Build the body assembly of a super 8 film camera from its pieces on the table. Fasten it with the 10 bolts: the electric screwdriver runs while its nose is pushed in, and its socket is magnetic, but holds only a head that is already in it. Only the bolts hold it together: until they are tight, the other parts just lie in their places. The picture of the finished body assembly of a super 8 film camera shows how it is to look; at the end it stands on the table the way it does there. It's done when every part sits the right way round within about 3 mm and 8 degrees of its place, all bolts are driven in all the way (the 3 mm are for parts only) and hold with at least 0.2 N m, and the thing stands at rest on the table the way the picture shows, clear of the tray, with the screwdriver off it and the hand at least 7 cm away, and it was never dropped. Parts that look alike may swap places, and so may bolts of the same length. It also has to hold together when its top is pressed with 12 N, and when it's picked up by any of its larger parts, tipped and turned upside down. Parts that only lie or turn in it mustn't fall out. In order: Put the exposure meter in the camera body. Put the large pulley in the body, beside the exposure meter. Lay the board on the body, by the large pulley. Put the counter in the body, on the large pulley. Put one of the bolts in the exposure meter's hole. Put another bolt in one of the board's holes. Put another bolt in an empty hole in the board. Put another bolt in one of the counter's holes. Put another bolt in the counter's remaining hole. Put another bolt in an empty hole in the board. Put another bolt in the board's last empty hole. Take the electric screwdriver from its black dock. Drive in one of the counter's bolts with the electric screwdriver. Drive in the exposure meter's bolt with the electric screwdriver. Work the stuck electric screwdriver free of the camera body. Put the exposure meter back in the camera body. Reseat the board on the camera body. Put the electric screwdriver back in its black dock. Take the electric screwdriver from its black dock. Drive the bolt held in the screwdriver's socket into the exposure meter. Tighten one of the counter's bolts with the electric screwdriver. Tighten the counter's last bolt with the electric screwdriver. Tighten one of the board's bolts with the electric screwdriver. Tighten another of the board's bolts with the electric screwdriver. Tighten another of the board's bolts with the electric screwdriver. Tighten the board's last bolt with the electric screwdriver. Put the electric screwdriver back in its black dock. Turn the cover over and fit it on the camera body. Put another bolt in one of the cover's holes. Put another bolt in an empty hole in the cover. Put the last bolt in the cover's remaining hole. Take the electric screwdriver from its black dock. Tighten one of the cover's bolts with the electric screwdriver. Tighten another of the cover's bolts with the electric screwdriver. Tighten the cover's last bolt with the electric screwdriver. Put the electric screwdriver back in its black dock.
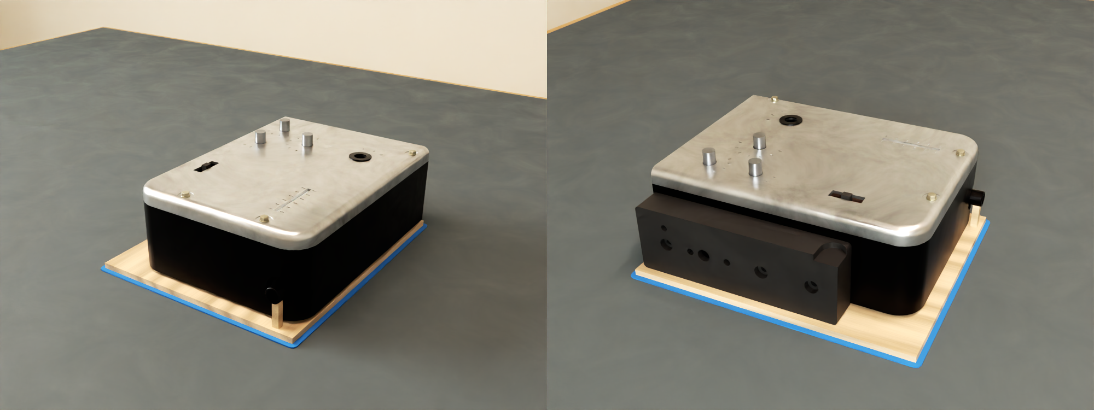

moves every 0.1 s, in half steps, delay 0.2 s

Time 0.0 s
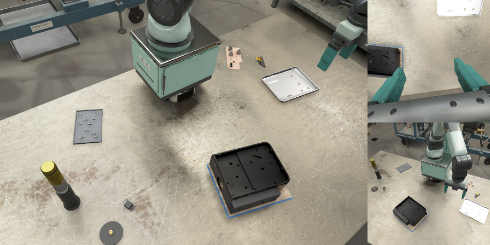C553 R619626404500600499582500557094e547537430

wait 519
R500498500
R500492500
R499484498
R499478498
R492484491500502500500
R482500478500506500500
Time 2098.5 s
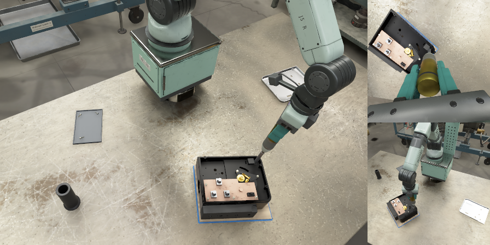C553 R574650355489599507557500582034e543545406

hold
hold
hold
hold
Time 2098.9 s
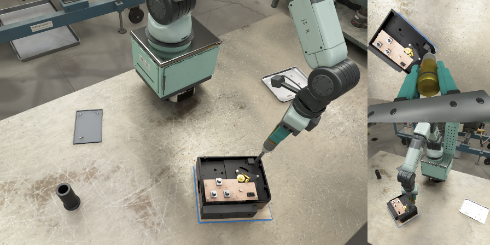C553 R575650354488599509556499583034e544547405

hold
hold
hold
hold
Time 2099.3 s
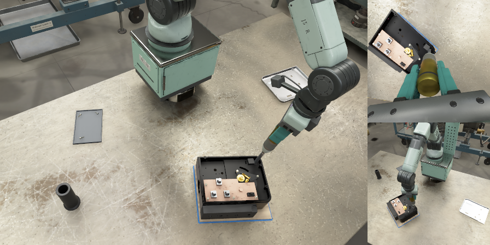C553 R575650354488599509556499583034e544547405

hold
R503502498
R501502497498500497500
R498500497499500494500
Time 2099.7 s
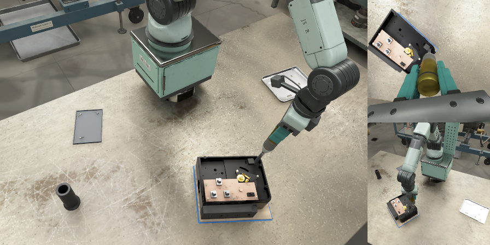C553 R575650354488599509556499583034e544546405

R498500497499500494500
R501500497499500494500
hold
hold
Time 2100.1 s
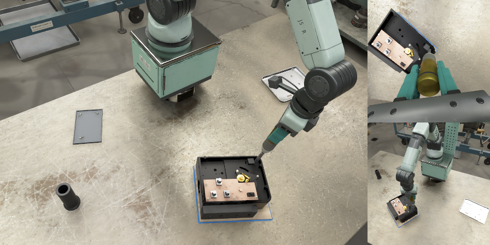C553 R574650353490599510556497583034e542546404

hold
hold
hold
hold
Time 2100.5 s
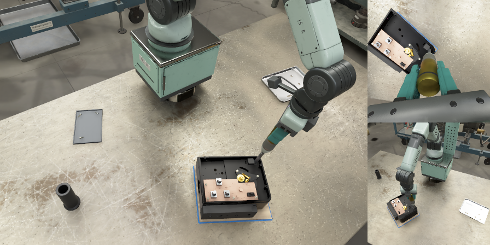C553 R574650353490599510556497583033e542546404

hold
hold
hold
hold
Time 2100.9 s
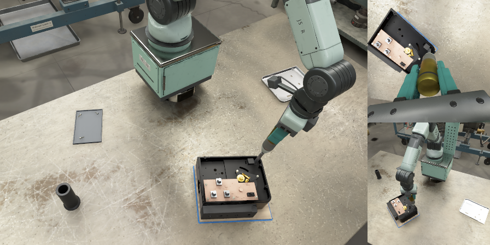C553 R574650353491599510556497583034e542546404

hold
hold
hold
hold
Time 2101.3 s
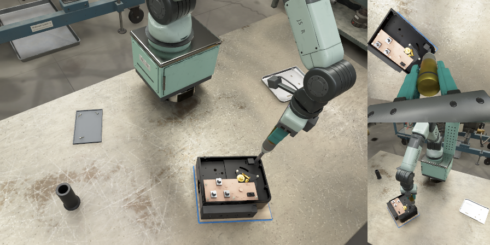C553 R574650353491599510556497583034e542546404

hold
hold
hold
hold
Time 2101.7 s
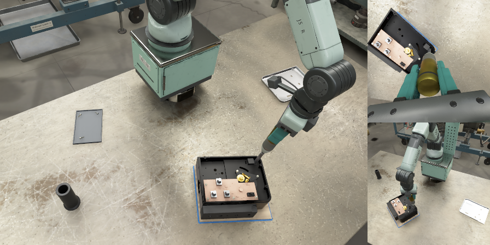C553 R574650353491599510556497583034e542546404

hold
hold
hold
hold
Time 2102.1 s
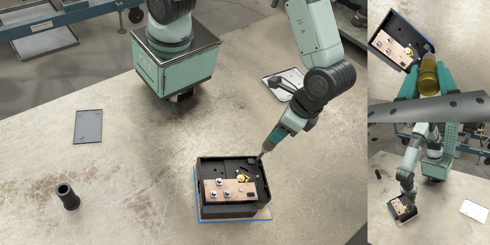C553 R574650353491599510556497583034e542546404

hold
hold
hold
hold
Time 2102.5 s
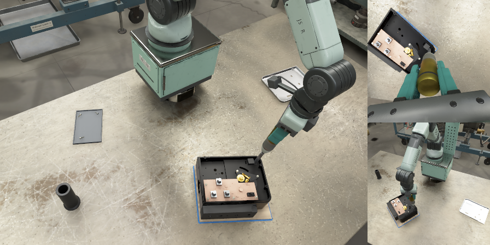C553 R574650353491599510556497583034e542546404

hold
hold
hold
hold
